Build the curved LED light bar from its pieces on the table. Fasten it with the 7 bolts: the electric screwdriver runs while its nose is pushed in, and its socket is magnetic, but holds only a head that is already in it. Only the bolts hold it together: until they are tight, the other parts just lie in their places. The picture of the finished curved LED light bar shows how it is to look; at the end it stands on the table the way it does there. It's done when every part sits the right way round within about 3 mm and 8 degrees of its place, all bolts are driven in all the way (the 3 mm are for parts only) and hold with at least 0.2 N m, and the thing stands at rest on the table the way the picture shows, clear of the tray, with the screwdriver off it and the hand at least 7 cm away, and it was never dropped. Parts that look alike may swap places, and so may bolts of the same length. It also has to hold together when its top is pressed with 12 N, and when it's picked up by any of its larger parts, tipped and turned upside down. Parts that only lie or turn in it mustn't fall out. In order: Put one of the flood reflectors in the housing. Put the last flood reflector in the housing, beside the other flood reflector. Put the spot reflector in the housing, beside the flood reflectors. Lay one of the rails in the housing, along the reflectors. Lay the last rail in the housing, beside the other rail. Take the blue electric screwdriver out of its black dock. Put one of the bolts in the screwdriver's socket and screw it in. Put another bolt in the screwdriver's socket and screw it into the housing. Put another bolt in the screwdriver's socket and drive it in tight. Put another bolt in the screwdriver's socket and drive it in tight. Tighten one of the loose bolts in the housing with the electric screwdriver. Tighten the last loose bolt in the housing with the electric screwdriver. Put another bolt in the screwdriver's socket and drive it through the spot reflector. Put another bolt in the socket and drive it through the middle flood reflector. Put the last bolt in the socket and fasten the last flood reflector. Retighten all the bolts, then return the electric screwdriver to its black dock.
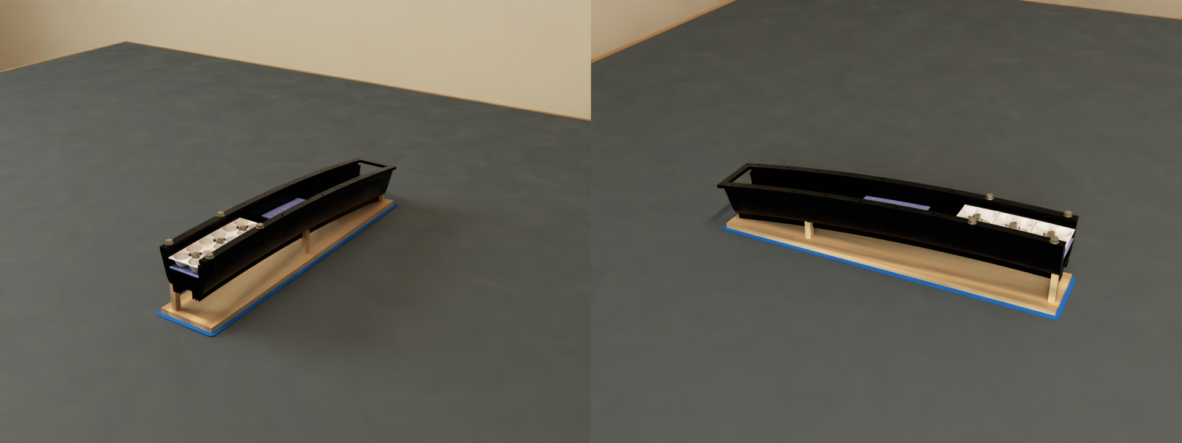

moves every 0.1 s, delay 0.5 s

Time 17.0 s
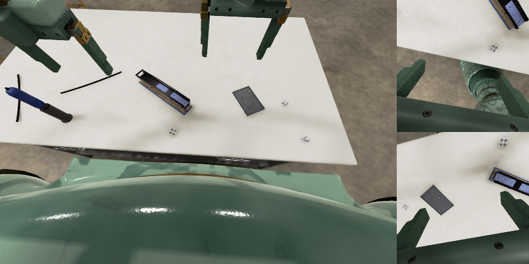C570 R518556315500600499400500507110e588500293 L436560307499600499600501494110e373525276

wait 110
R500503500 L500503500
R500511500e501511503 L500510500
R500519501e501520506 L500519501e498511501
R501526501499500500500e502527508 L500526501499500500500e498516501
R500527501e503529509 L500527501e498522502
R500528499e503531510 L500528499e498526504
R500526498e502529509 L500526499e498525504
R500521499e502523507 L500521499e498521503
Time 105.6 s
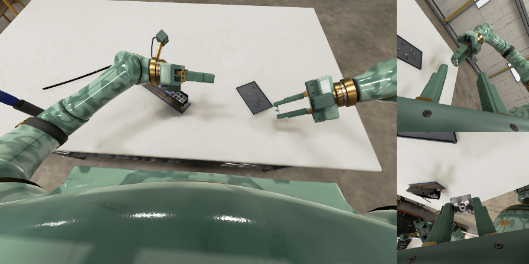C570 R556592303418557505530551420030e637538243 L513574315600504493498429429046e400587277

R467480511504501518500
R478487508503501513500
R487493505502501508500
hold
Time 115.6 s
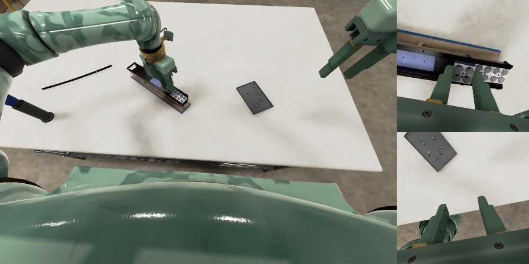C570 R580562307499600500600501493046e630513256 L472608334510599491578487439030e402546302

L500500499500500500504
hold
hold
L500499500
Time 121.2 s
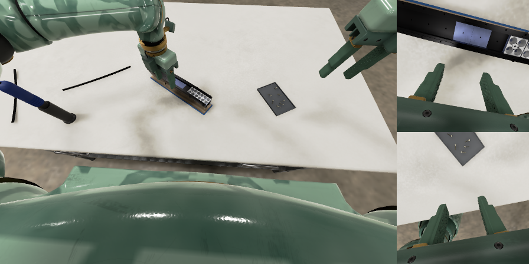C570 R580562307499600500600501493046e626513256 L471600335499600499579500439056e402538305

B500556501
B500549501
B500541500
B500532500
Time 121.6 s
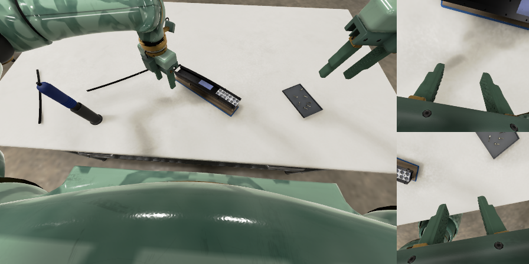C570 R580562307500600500600500493046e627513256 L471600335499600499579500439056e402538305

B500523500
B500513500
hold
hold
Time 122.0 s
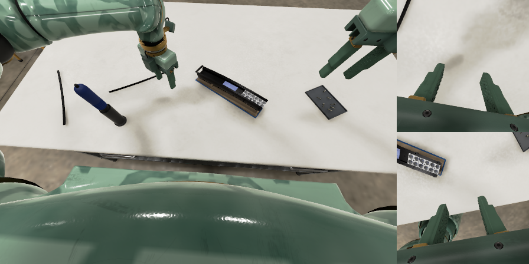C570 R580562307500600500600500493046e628513256 L471600335499600499579500439056e404538305

hold
hold
hold
hold
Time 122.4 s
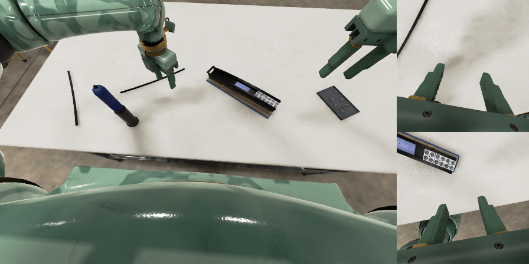C570 R580562307500600500600500493046e630513256 L471601335499600499579500439056e406538304

hold
hold
hold
hold
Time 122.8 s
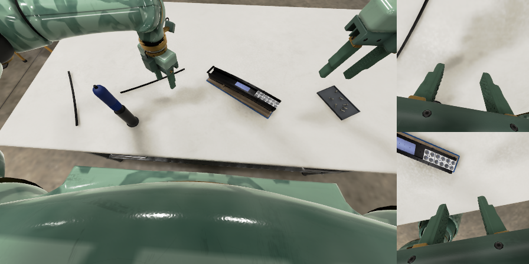C570 R580562307500600500600500493046e630513256 L471600335499600499579500439056e405538304

hold
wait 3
L500499500
L500499505500502500500
L499498512500505500504
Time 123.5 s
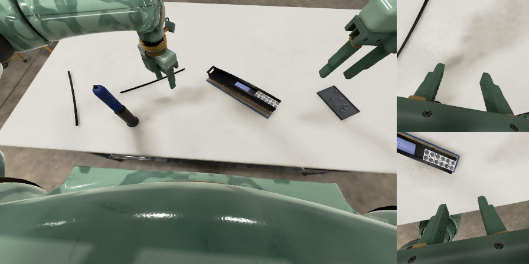C570 R580562307499600500600501493046e630513256 L471600335499600499579500439056e405538304

L499497523500508500500
L499497533500512500503
L497496543501516500500
L495495549501518500504
L496495548501517500500
L497496542501515500500
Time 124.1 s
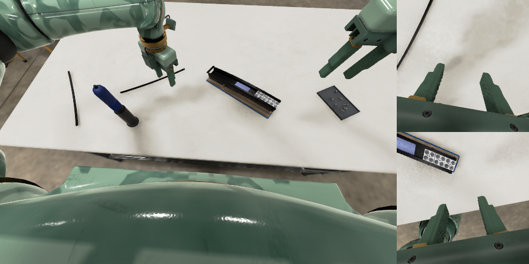C570 R580562307500600500600500493046e630513256 L471600342499600499573500432056e407539305

L498497531501512500500
L499498521502508500500
L500498512502504500500
hold
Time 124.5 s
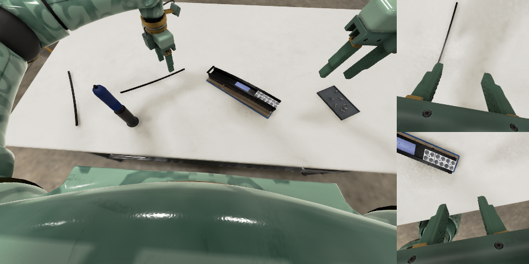C570 R580562307500600500600500493046e630513256 L470598359499600498557499418060e417541309

hold
hold
hold
hold
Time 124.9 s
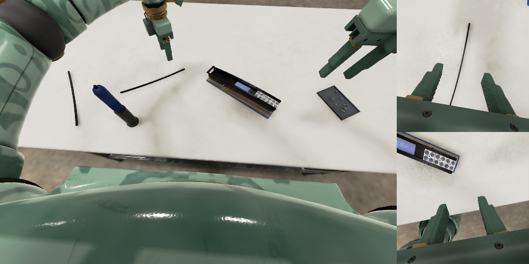C570 R580562307500600500600500493046e630513256 L469598369499600499546500411060e425542311

hold
hold
hold
hold
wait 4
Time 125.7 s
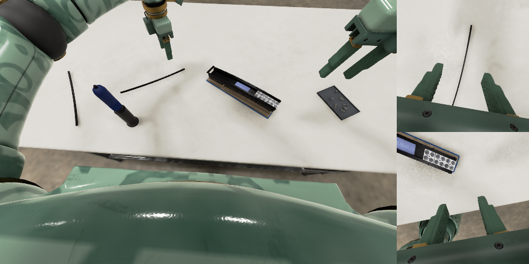C570 R580562307499600500600501493046e630513256 L469597369499600500546501411060e425542311

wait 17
L497502498
L493505496500500500486
L487511492
L481517489500500500481
L476523485
L473526482500500500486
L474527481
L477525483
L483522488499501500500
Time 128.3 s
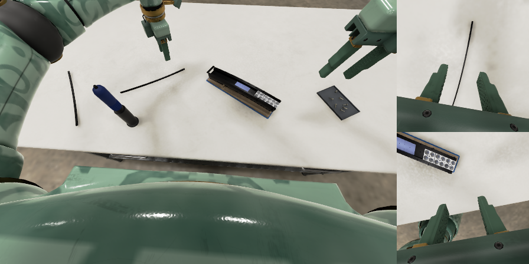C570 R580562307499600500600501493046e630513256 L465601367499600500546501411033e418544309

L489519492
L494517495
L498514497
L499512499
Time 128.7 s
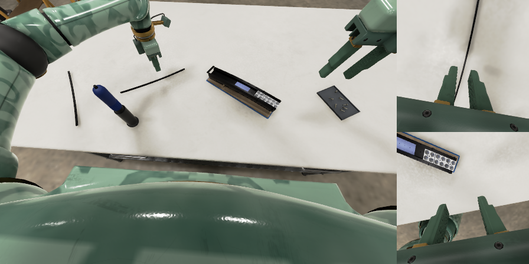C570 R580562307499600500600501493046e630513256 L455612360499600500546501411018e407550304

L501509500
L500506500
L500502499
L500500499
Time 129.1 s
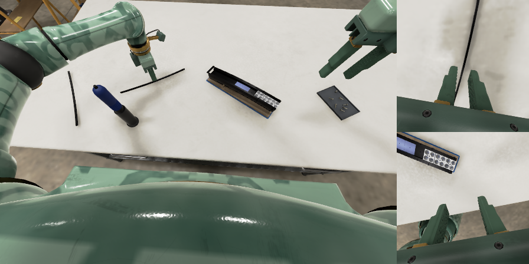C570 R580562307499600500600501493046e630513256 L451621356499600499545500411018e404554301

hold
L500500500500500500488
hold
hold
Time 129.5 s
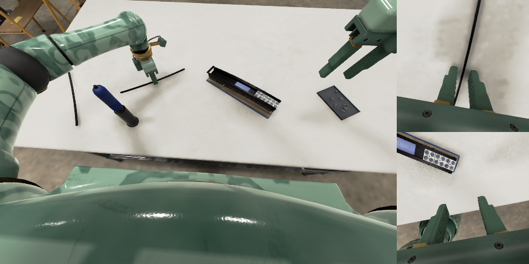C570 R580562307499600500600501493046e630513256 L451624357499600499545500411018e405556301

L500499499
L500499499500500500495
hold
hold
